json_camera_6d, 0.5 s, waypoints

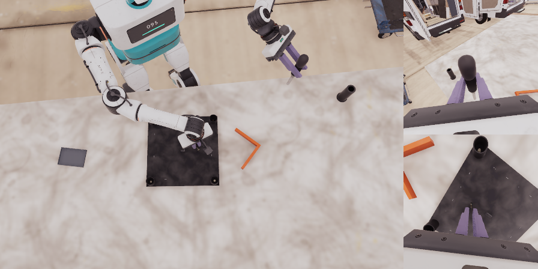R -24 43 1369, 0 26 96, -89 43 -11, 12. L 367 -238 1189, 68 60 42, -58 79 -21, 29. Base. Camera 1375, -1 -26 -96
{"right": {"position": [-0.024, 0.043, 1.369], "rotation": [0.448, 0.862, -0.238, -0.894, 0.433, -0.114], "gripper": 0.012}, "left": {"position": [0.367, -0.238, 1.189], "rotation": [0.459, 0.103, -0.882, -0.576, 0.791, -0.207], "gripper": 0.029}, "base": [0.000, 0.000, 0.000]}

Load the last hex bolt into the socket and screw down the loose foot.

{"right": {"position": [-0.022, 0.050, 1.384], "rotation": [0.449, 0.861, -0.240, -0.894, 0.434, -0.114], "gripper": 0.012}, "left": {"position": [0.367, -0.238, 1.188], "rotation": [0.458, 0.103, -0.883, -0.576, 0.791, -0.207], "gripper": 0.000}, "base": [0.000, 0.000, -0.001]}
